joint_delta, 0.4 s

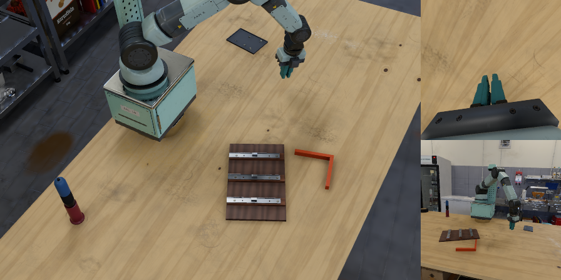R joints -41 57 6 89 2 41 86, 342 353 85, -17 0 -99, 67 73 -12, 9. Camera 917 -1001 1465, -37 53 -77, 86 51 -6

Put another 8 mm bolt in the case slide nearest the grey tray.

R397530513465502504576501
